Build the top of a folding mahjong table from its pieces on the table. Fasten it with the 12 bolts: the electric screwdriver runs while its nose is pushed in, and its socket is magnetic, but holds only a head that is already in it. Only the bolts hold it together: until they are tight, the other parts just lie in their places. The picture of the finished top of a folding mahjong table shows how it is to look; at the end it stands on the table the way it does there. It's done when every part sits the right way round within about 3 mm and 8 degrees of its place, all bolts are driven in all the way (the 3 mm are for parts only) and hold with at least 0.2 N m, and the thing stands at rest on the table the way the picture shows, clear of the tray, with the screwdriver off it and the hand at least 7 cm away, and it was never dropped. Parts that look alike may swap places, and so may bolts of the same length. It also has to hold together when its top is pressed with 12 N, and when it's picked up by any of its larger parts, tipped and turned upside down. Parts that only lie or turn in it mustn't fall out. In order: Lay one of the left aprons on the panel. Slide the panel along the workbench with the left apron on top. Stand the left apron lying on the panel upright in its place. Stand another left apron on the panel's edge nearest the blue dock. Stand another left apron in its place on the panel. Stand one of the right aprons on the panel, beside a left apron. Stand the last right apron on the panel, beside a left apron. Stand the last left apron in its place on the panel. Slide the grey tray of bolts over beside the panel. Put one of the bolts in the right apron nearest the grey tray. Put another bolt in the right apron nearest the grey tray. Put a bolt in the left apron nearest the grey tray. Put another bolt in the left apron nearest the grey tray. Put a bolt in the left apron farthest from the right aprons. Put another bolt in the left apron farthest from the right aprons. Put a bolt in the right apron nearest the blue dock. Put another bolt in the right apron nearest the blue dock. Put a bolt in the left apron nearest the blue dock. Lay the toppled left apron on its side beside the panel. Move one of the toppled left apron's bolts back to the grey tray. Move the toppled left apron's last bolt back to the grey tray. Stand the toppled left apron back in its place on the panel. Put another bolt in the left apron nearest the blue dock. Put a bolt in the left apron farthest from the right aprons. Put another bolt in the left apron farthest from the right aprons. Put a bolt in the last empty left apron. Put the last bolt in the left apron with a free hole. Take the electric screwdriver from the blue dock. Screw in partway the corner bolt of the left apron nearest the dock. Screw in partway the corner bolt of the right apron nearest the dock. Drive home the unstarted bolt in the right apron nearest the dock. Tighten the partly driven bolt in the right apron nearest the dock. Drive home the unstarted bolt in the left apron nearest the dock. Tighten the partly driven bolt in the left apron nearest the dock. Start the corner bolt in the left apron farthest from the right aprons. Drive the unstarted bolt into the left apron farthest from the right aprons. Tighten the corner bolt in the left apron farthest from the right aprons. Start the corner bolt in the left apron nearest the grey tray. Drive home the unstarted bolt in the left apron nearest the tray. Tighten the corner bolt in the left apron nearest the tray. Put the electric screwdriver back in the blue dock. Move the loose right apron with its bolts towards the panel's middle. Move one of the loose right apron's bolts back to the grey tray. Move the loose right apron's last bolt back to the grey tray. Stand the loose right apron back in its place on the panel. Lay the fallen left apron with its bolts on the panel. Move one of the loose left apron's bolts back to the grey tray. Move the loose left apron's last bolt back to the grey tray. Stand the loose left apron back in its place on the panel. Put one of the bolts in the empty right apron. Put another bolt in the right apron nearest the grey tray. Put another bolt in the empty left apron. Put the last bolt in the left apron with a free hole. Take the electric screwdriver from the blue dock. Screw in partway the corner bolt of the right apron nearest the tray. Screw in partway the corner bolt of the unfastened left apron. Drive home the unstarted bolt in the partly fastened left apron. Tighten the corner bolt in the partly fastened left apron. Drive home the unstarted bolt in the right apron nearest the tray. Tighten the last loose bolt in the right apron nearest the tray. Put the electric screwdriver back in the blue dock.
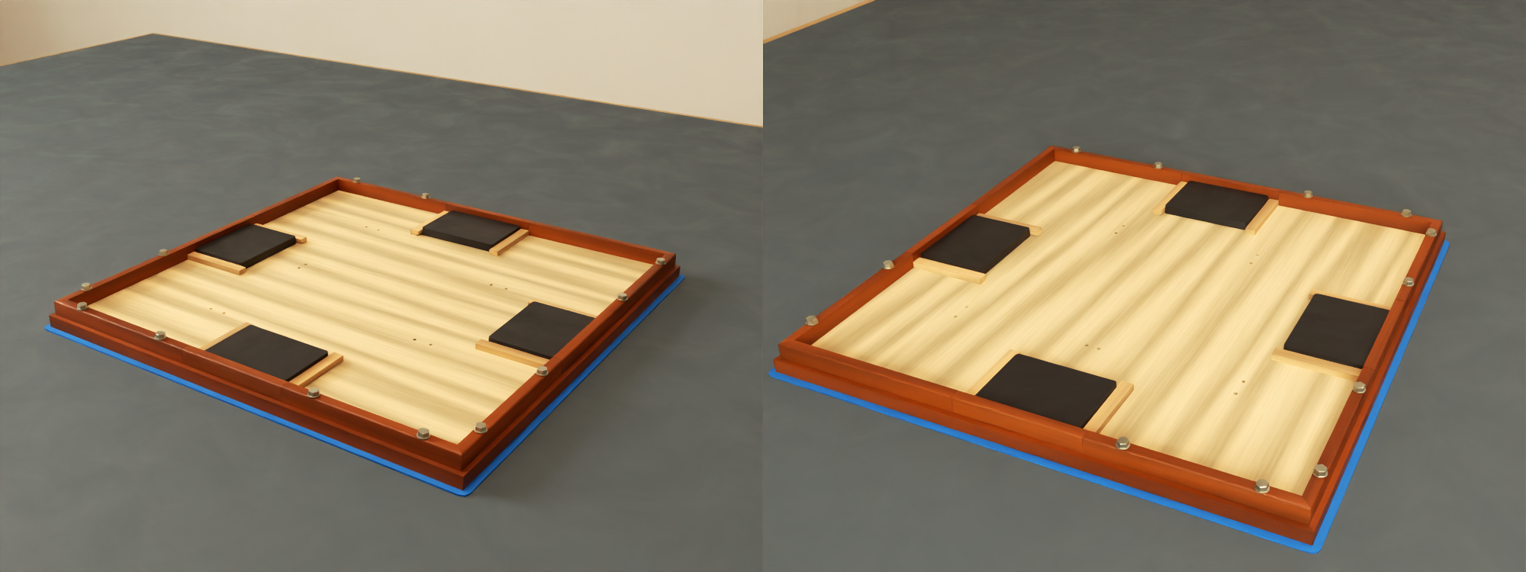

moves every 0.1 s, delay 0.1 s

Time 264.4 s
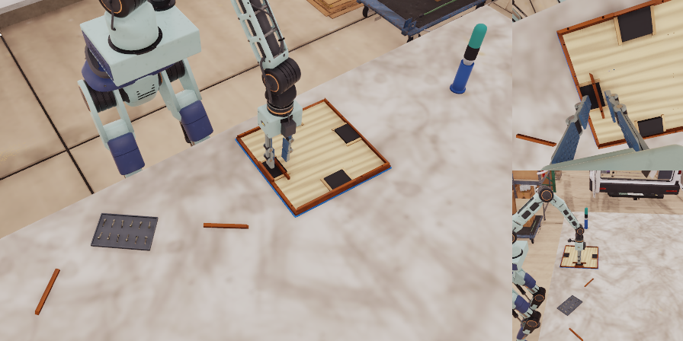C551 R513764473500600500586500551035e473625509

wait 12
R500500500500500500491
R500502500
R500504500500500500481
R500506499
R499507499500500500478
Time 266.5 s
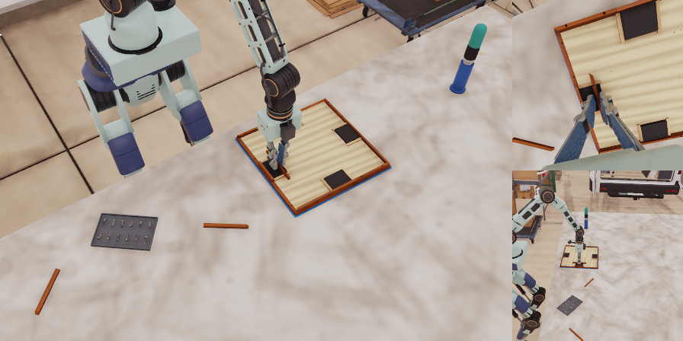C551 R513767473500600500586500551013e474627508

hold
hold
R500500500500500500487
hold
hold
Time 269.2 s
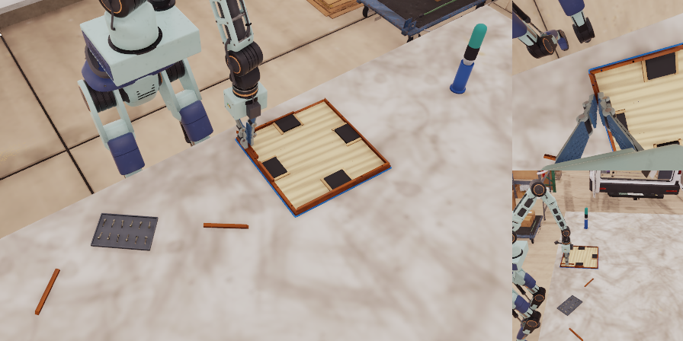C551 R492764488500600500586500551005e464615514

R499504500
hold
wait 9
R501501500
R501503499500499500500
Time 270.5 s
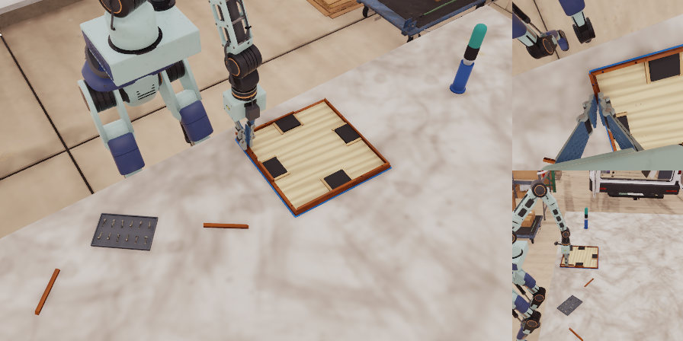C551 R492765488500600500586500551005e465615513

R502505499
R502507500
R502507500
R503505500
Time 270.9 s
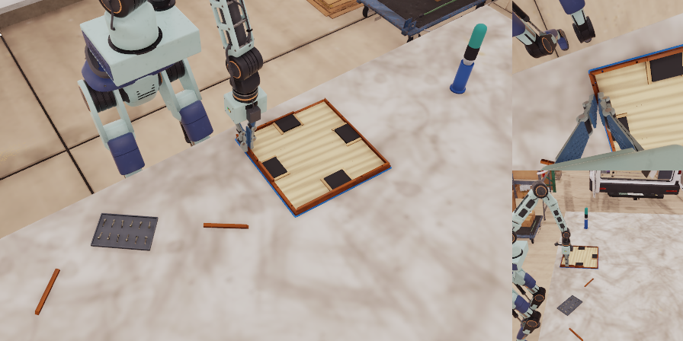C551 R492767488500600500586500552005e466617512

R502503500
hold
R500501500500500499500
hold
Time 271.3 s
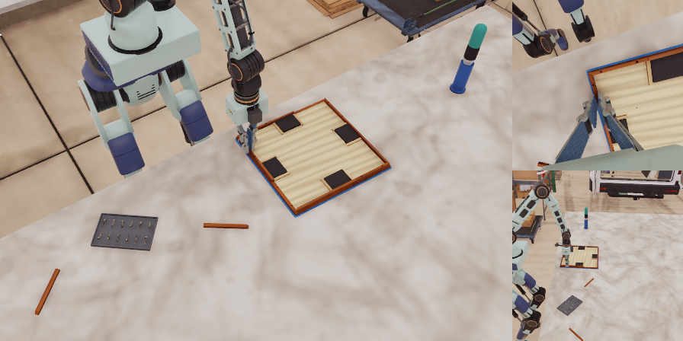C551 R493769488500600500586500552005e467618512

hold
hold
hold
R501500500500500500514
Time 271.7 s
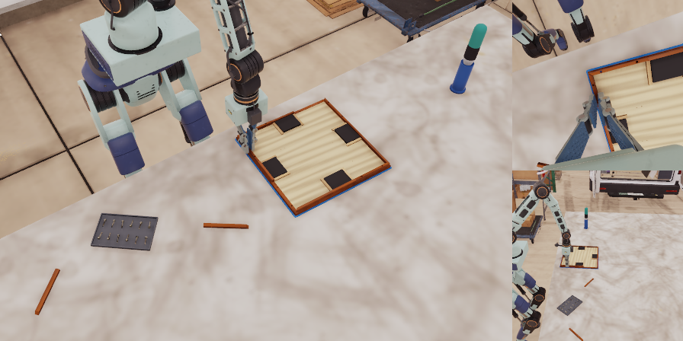C551 R493769488500600500586500552005e467618511

R501500500500500500507
hold
hold
hold
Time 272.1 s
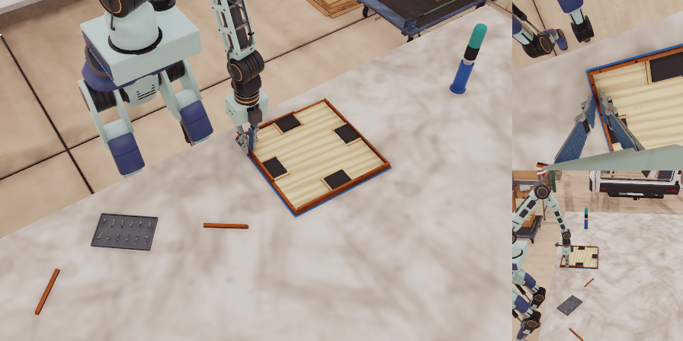C551 R493769488500600500586500552013e467618511

hold
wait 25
R500497500
R499493499
R498487496500498500500
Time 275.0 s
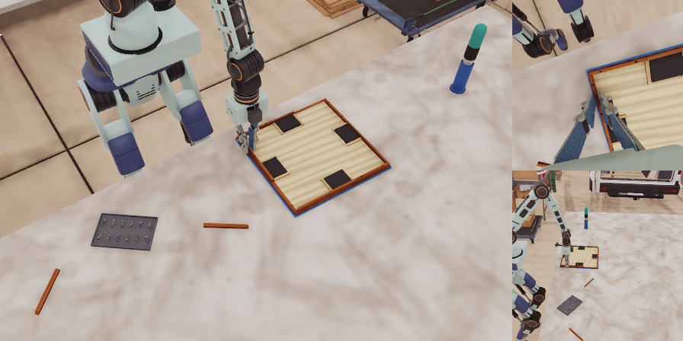C551 R493767488500600500586500552013e466617512

R497483489500495500503
R496483479500491500500
R493486468500486500506
R492489458500481500500
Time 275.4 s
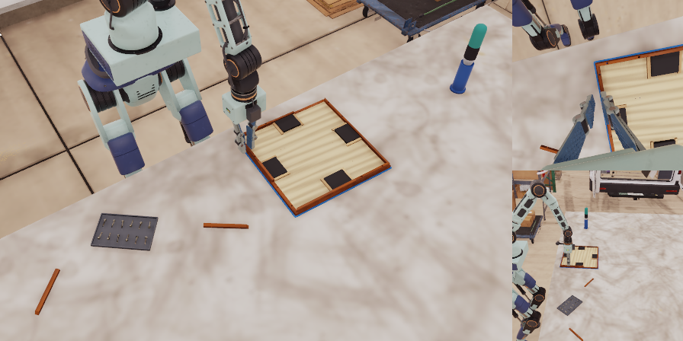C551 R491761479500600500578500563020e460614510

R490492452500478500503
R489496451500477500500e488509474
R489499451500477500503
R489501450499477500500
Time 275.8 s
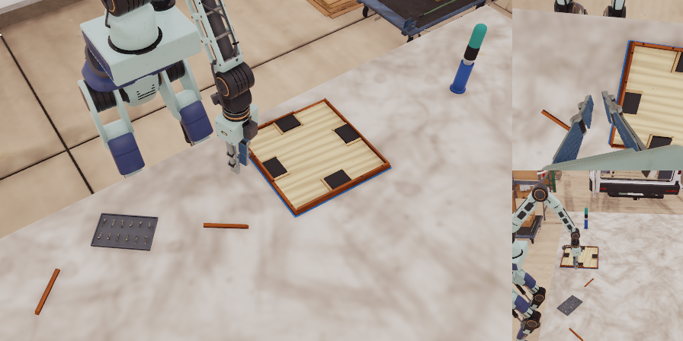C551 R487758458500600501552499585027e453617498

R489503449499477500504
R489505450500478500500
R489508452500479500500
R490513457499481500500
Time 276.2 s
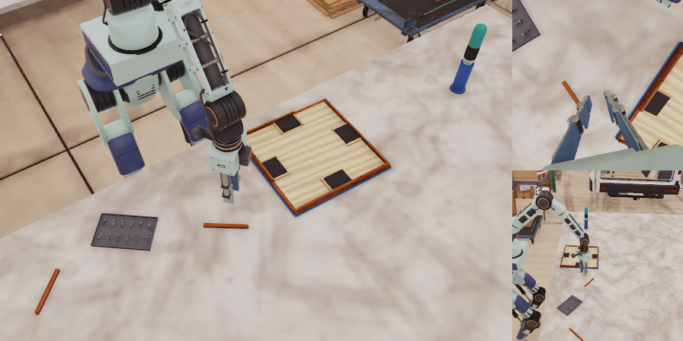C551 R483760439500600501525499597031e449623488

R493516467499484500503
R496518479499489499500
R497516489499494499500
R499511496
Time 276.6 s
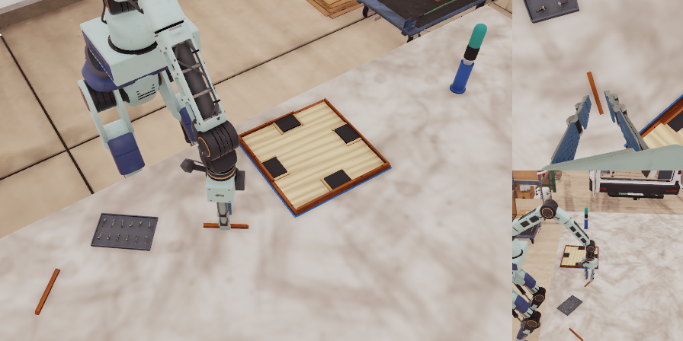C551 R480767427500600501504499600034e446633477

R501506499499500500500
hold
hold
R500500500
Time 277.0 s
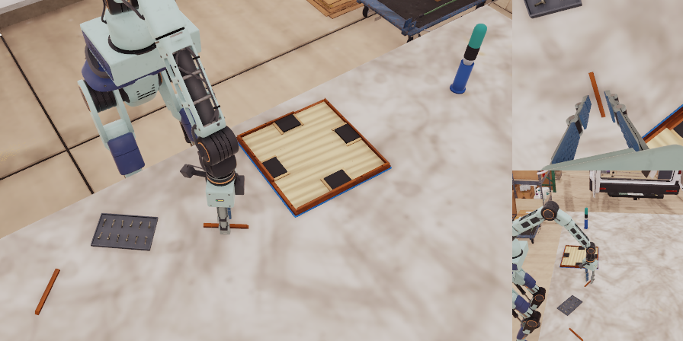C551 R480769426500600501504499600034e446635476

hold
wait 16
R500501500500500500495
hold
R500503500500500500487
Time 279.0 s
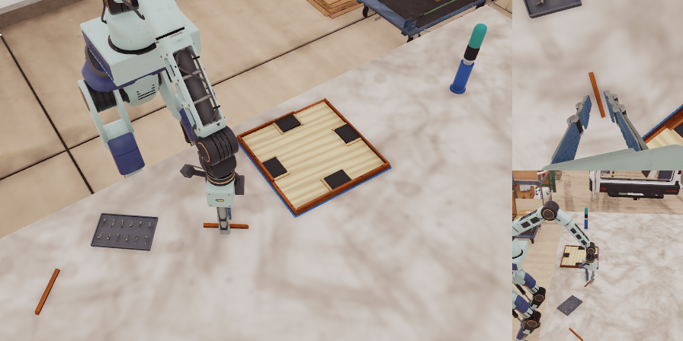C551 R480770426500600500504500600029e446635476

R500505500
R500506500
R500504500
R500502500
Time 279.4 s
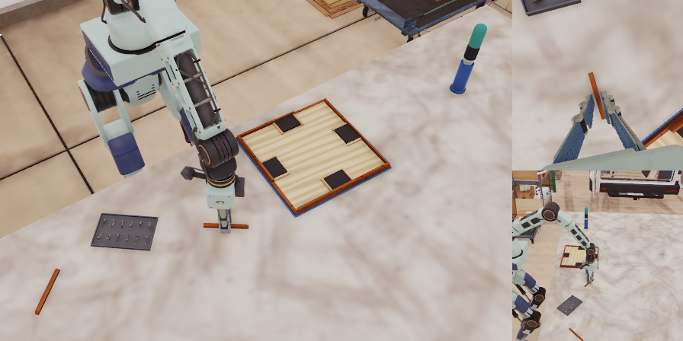C551 R480771426500600500504500600019e447636475

hold
R500501500500500500503
R500501500500500500503
R500502500500500500494
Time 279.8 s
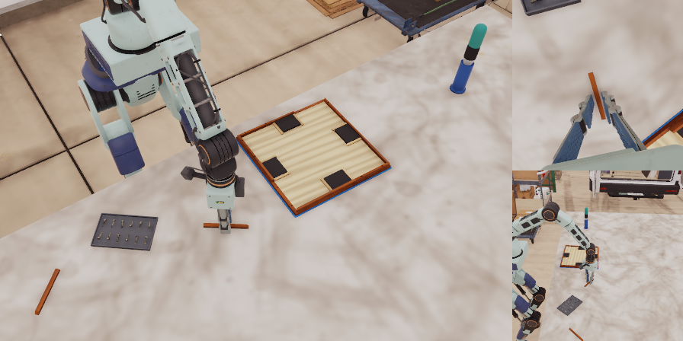C551 R480771426500600500504500600022e447636475

hold
R500501501
hold
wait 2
R500501500500500500504
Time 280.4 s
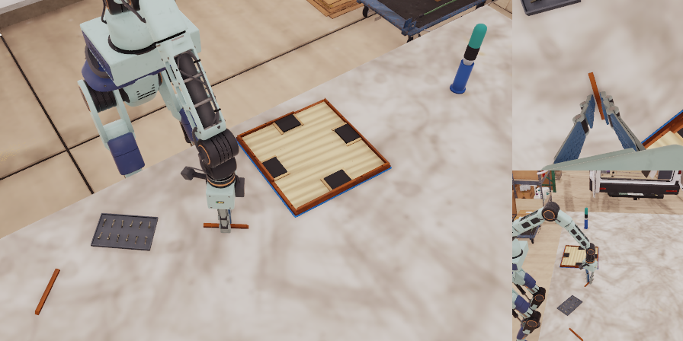C551 R480772426500600500504500600015e447636475

R500501500500500500492
R500501500500500500492
R500501500500500500491
R500501500500500500495
